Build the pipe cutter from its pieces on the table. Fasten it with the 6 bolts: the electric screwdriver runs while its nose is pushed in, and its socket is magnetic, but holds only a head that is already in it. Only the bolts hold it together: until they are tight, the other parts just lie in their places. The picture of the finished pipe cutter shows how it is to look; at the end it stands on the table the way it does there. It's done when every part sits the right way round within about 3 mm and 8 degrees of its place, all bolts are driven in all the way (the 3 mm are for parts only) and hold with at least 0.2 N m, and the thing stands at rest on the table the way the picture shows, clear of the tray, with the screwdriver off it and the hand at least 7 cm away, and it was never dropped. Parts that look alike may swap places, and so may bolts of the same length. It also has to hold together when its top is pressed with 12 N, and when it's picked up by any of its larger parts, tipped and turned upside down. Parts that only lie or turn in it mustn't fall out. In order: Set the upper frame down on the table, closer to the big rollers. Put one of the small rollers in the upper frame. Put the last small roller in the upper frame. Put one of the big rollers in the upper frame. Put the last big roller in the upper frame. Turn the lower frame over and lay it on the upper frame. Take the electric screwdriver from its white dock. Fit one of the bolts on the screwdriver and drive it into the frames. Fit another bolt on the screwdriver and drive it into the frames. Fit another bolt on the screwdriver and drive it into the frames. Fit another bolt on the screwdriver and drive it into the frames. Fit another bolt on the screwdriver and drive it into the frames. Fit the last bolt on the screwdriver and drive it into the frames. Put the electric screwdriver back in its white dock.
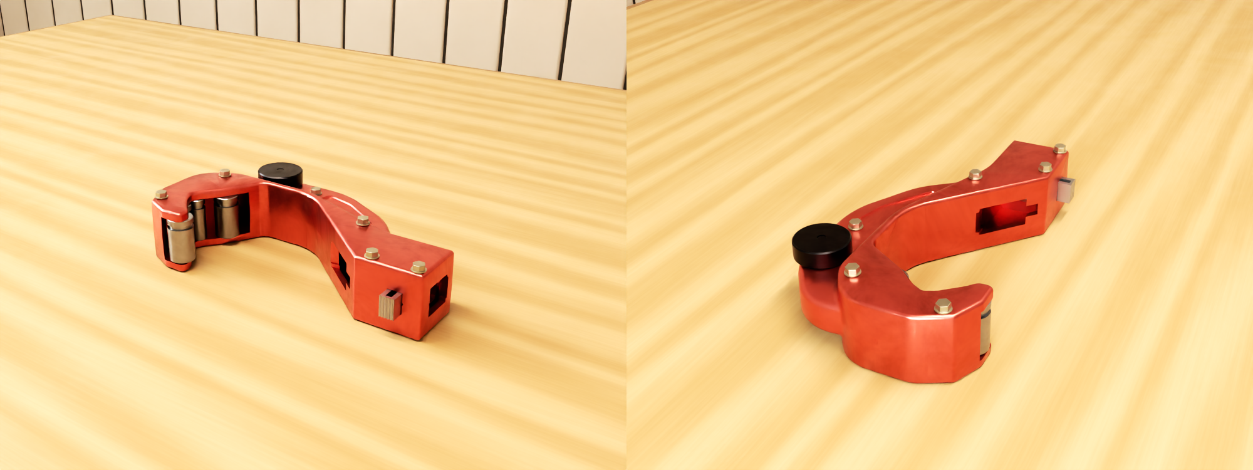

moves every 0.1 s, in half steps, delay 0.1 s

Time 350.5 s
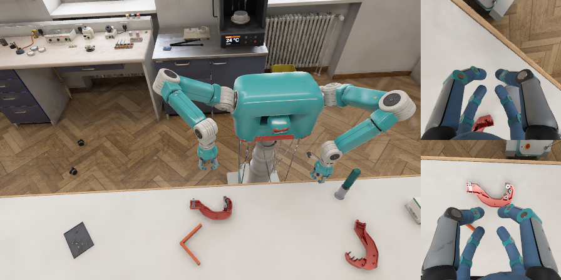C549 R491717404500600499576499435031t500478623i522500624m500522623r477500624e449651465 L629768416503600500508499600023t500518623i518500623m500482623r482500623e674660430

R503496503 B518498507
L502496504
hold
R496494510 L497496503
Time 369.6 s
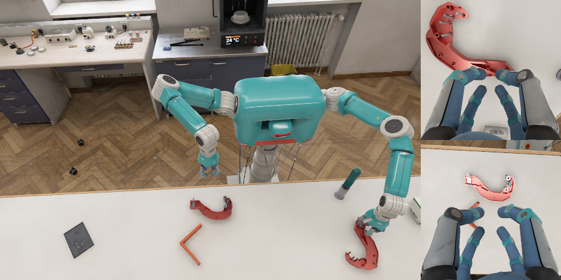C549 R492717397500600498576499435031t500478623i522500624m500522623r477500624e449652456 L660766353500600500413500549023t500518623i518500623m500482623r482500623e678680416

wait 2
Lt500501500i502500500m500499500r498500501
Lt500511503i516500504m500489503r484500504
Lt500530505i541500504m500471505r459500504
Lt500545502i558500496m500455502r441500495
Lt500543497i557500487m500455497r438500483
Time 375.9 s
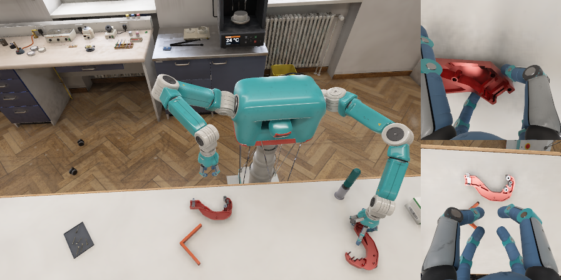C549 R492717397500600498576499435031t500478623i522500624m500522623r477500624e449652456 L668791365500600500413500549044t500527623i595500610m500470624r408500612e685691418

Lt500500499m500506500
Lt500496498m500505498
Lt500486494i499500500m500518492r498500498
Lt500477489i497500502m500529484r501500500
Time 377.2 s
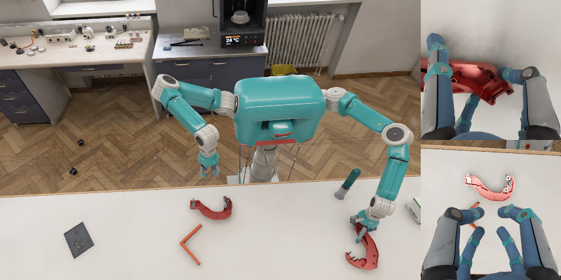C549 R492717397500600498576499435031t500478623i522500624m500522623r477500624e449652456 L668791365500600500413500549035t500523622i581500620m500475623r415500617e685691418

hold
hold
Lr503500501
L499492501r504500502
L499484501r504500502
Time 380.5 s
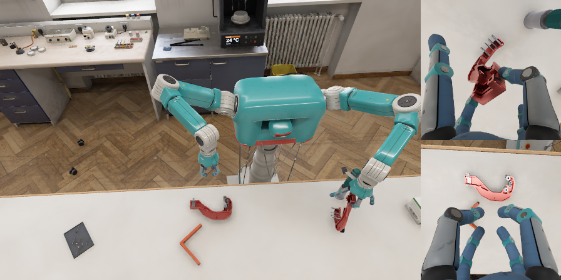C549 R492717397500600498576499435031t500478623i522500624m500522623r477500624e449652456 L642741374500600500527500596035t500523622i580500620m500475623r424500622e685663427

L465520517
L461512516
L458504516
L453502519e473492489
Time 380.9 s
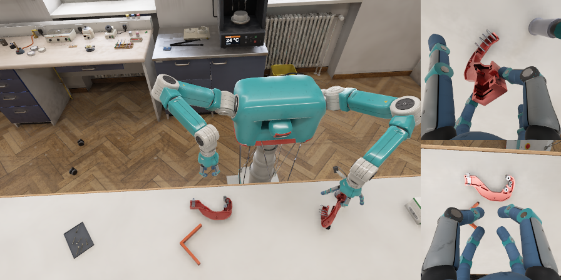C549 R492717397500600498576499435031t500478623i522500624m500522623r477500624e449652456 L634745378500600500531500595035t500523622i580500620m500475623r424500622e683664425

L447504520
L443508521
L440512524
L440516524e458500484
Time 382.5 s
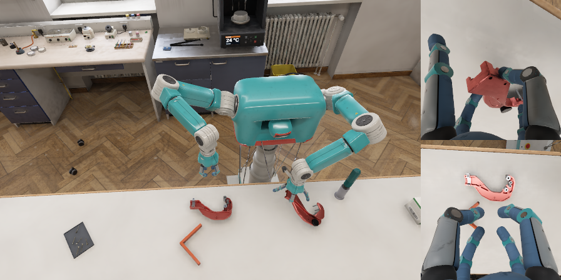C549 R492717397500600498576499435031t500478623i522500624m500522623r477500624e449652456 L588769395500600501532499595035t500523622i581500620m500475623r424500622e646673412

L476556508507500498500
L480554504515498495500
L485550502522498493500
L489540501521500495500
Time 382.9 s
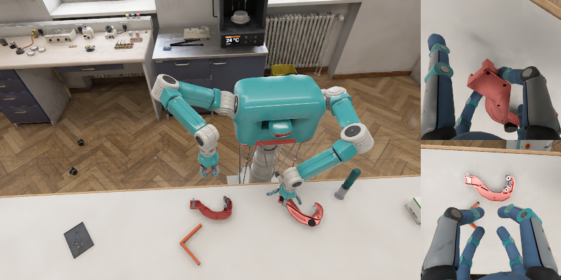C549 R492718397500600498576499435031t500478623i522500624m500522623r477500624e449652456 L583781396503600509531490595035t500523623i581500620m500475623r424500622e638684410

L493528502515500495500
L496520502
L500514500
L500506500
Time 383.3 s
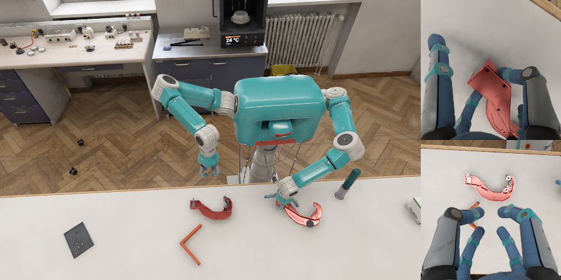C549 R492717397500600498576499435031t500478623i522500624m500522623r477500624e449652456 L581788397506598519531480593035t500523623i581500620m500475623r424500622e634695409

hold
hold
hold
hold
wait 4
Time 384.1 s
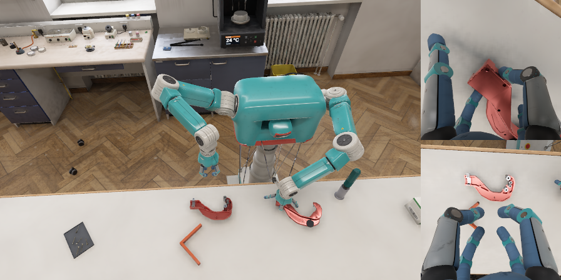C549 R492717397500600498576499435031t500478623i522500624m500522623r477500624e449652456 L581789397505598518531481593035t500523623i581500620m500475623r424500622e634696409

hold
hold
hold
hold
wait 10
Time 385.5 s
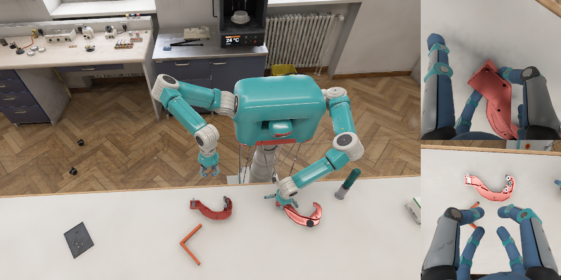C549 R492717397500600498576499435031t500478623i522500624m500522623r477500624e449652456 L581789397505598518531481593035t500523623i581500620m500475623r424500622e634696409

hold
hold
hold
hold
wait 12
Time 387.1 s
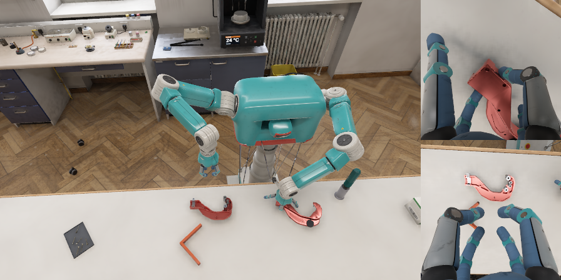C549 R492717397500600498576499435031t500478623i522500624m500522623r477500624e449652456 L581789397505598518531481593035t500523623i582500620m500475623r424500622e634696409

hold
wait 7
L501498501t500487495i501500499m500519491
Lt500501500i501500500m500501500
Lt500501500m500499500
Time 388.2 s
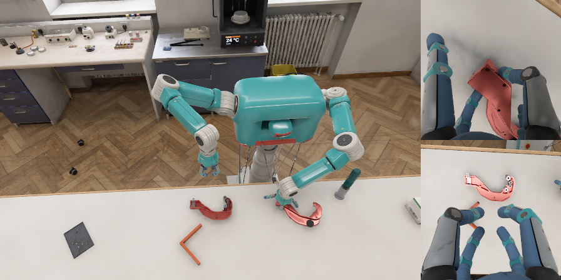C549 R492717397500600498576499435031t500478623i522500624m500522623r477500624e449652456 L581789397505598518531481593035t500524623i581500620m500475623r424500622e634696409

L500496500t500502500i501500499m500498500
Lt500503500m500497500
Lt500508500i504500497m500492500r494500497
Lt500511499i509500494m500491500r488500493
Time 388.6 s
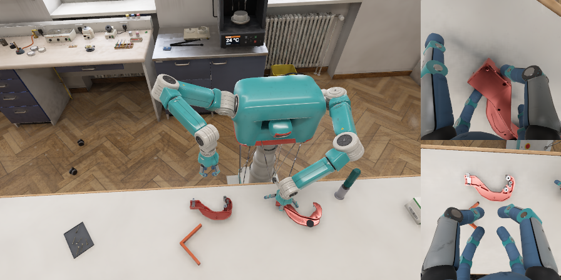C549 R492717397500600498576499435031t500478623i522500624m500522623r477500624e449652456 L581789396505598518531481593042t500528623i581500619m500472623r424500622e634696409

Lt500508500i511500492r484500490
Li510500492
Li507500494m500498500r490500493
L500488503i505500496r494500495
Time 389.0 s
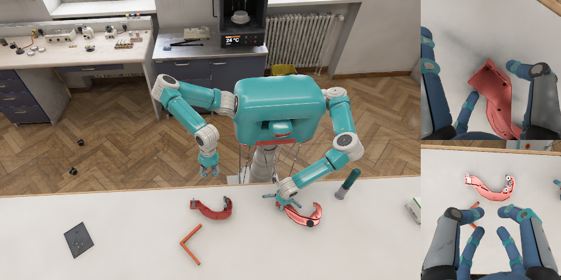C549 R492717397500600498576499435031t500478623i522500624m500522623r477500624e449652456 L581789396505598518531481593059t500537623i592500612m500464623r409500613e634696409

L500474503e499478501
Re500500500 L499458501
L497448500r497500497
L507444495503500497500r497500497e510466501
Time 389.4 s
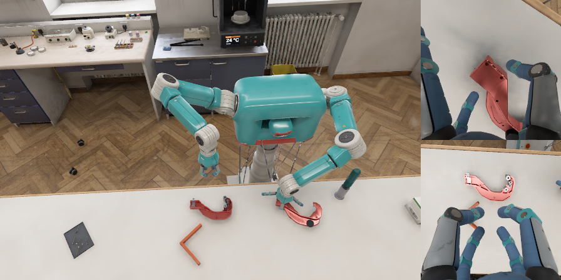C549 R492718398500600499576499435031t500478623i522500624m500522623r477500624e449651455 L581783397505598518531481593060t500537623i596500609m500464623r407500612e634692409

Re500498500 L516434479503496497500
L525440469504494496500
L533444457507494493500e513482501
Re501498501 L534442450507494493500
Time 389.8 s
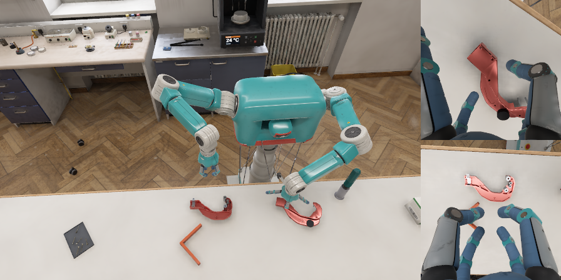C549 R492718397500600498576499435031t500478623i522500624m500522623r477500624e449652456 L585771391508597521528478594060t500537623i596500609m500464623r408500612e638686409

L533452457505494494500
L525462469505494494500
L516466477e494486503
Re499500499 L511480488501498496500
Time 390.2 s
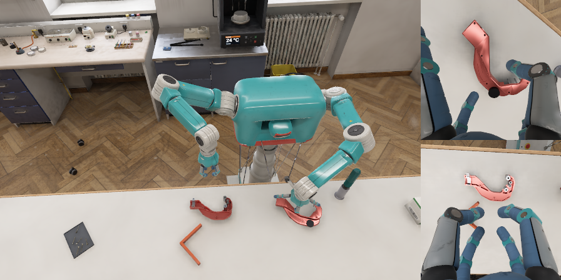C549 R492717397500600498576499435031t500478623i522500624m500522623r477500624e449652456 L591761383511596526522473594060t500537623i596500609m500464623r408500612e640683410

hold
hold
hold
hold
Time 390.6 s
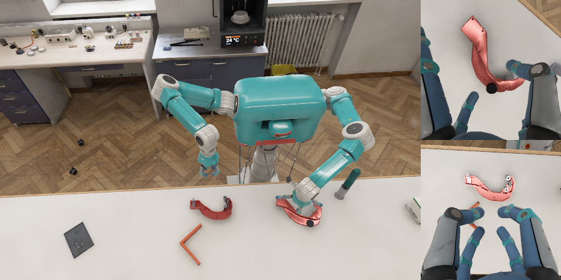C549 R492718397500600498576499435031t500478623i522500624m500522623r477500624e448652456 L593760381512596526521472594060t500537623i596500609m500464623r408500612e638682410

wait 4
Lt500501500m500498500
Lt500509502m500490502
Lt500522503m500478503
Lt500528501m500469501
Lt500525498m500473498
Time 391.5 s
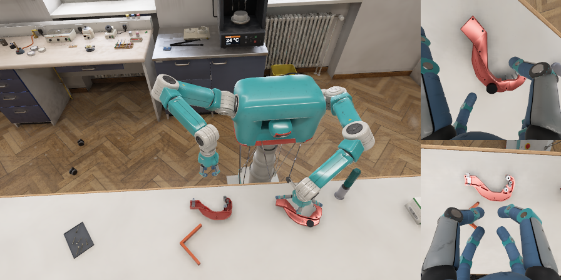C549 R492717397500600498576499435031t500478623i522500624m500522623r477500624e448652456 L593760381512596526521472594078t500546626i596500609m500455625r408500612e638682410

Lt500517497m500483497
hold
hold
hold
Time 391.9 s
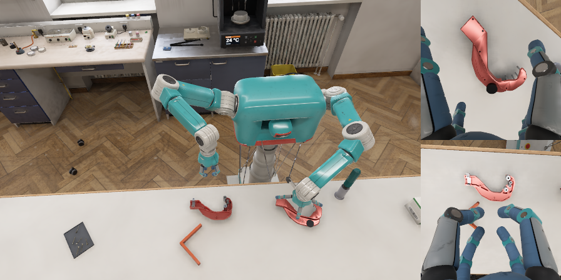C549 R492717397500600498576499435031t500478623i522500624m500522623r477500624e448652456 L593760381512596526521472594126t500572624i596500609m500429624r408500612e638682410

hold
hold
Lt500499500
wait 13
L500498500t500497500m500503500
L503506494t500495500m500504500
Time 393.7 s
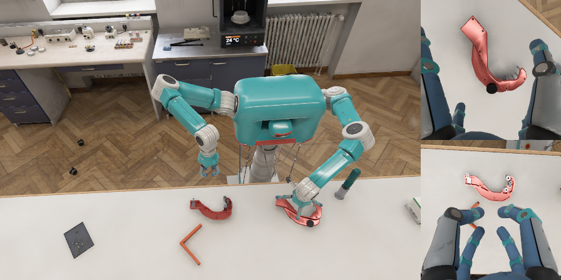C549 R492717397500600498576499435031t500478623i522500624m500522623r477500624e448652456 L593760381512596526521472594126t500572623i596500609m500428623r408500612e638682410

L508516488t500492500m500507500
L512528481t500489500m500511500
L516536477500498500500t500490499m500510499
L517540475t500492499m500510499
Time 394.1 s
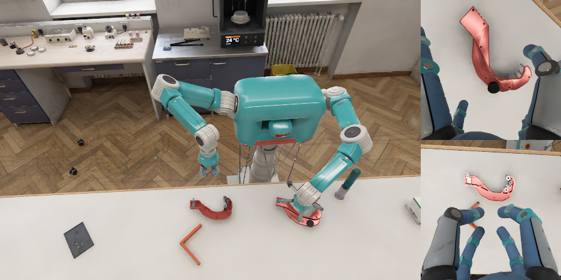C549 R492717397500600498576499435031t500478623i522500624m500522623r477500624e448652456 L594765378512596526521472594110t500562624i596500609m500438624r408500612e638685409

L517540472t500495500m500510500
L516540471t500495500m500512500
L516540474499498501500t500495500m500512500
L513540485t500493500m500511497
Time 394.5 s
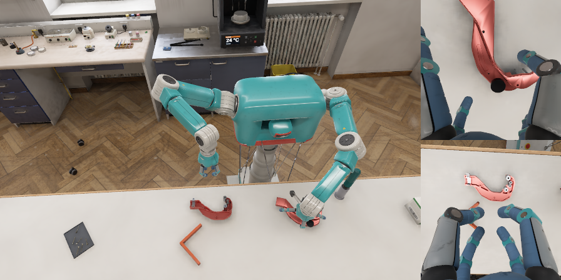C549 R492718397500600498576499435031t500478623i522500624m500522623r477500624e448652456 L598775372512596526520472594090t500554623i596500609m500450623r408500612e636695409

L510540498t500492500m500512493
L507540507t500492500m500505497
L506540511t500492499m500505496
L504534514t500492496m500502498
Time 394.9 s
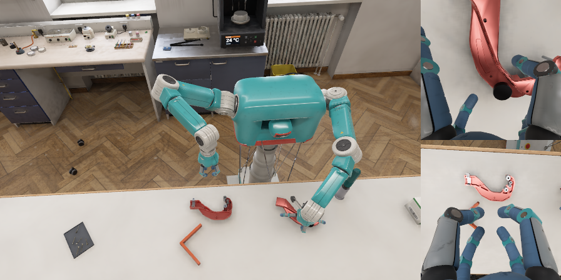C549 R492717397500600498576499435031t500478623i522500624m500522623r477500624e448652456 L600784371511596526520472594069t500545623i596500609m500462619r408500612e635703409

L502524510t500496497
L502516507t500496495
L500510506t500497499m500503499
L502506504t500491498i498500501m500511496r498500498
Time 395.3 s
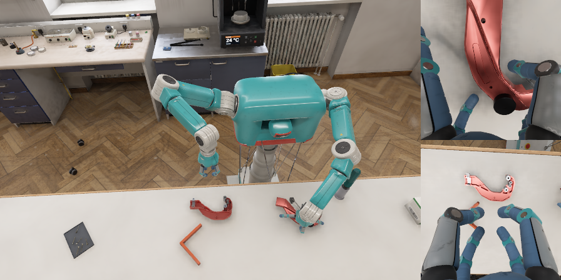C549 R492718397500600498576499435031t500478623i522500624m500522623r477500624e448652456 L601790373511596526520472594060t500538619i596500609m500464617r408500612e636706409

L502506504t500486497i496500504m500519493r501500500
Lt500502500i501500499m500497501r498500498
Lt500505499r497500498
Lt500508500m500487504
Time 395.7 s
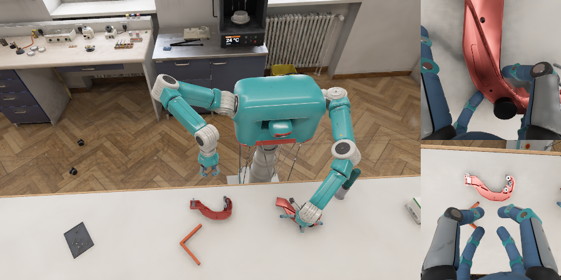C549 R492718397500600498576499435031t500478623i522500624m500522623r477500624e448652456 L601791373511596526520472594045t500531618i594500610m500473614r410500614e636707409

Lt500503499m500494501r496500496
Lt500501499r496500496
Lm500498500
hold
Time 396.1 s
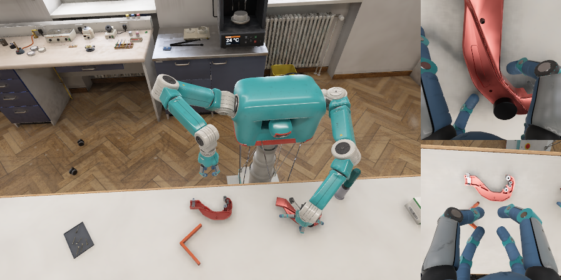C549 R492717397500600498576499435031t500478623i522500624m500522623r477500624e448652456 L601791373511596526520472594058t500536616i596500608m500465616r406500610e636707409

Lm500498500
L500498500t500499499m500501497
L501502501t500496498m500501500
L502506504t500492498i497500502m500510498r502500502
L503508506t500488495i495500504m500517494r503500503
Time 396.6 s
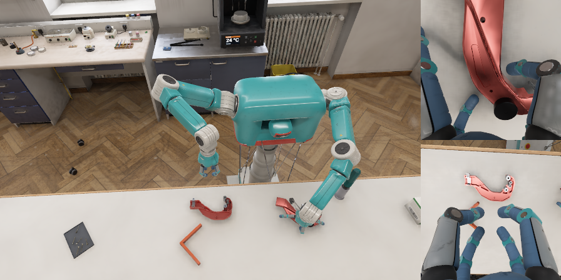C549 R492718397500600498576499435031t500478623i522500624m500522623r477500624e448652456 L601792373511596526520472594056t500535615i596500608m500465615r404500608e636707410

L505512507t500484492i495500504m500524488r505500504
Lt500504501i502500498m500498498r499500499
L502502504t500504500i504500497m500494500
Lt500504500m500492501r496500497
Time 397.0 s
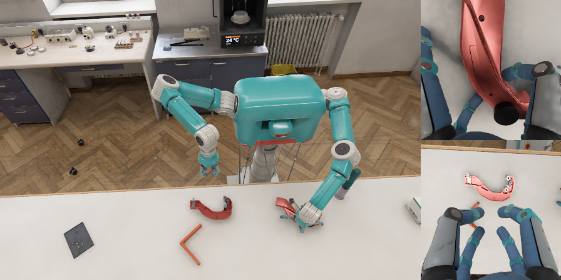C549 R492718397500600498576499435031t500478623i522500624m500522623r477500624e448652456 L601794374511596526520473594038t500527612i592500612m500476610r408500612e636708410

Lt500501498m500496502
Lt500496499m500497502
hold
hold
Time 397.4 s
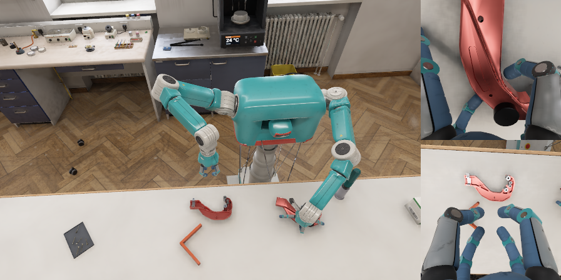C549 R492717398500600498576499435031t500478623i522500624m500522623r477500624e448652456 L601794374511596526520473594043t500530612i597500608m500474609r403500608e637708410

Lt500497499m500500501
Lt500492496i498500502m500509497r502500502
Lt500486492i495500504m500517491r505500504
L501500501501500499500t500484490i494500505m500521487r507500505
L500500503i494500505m500520488r506500505
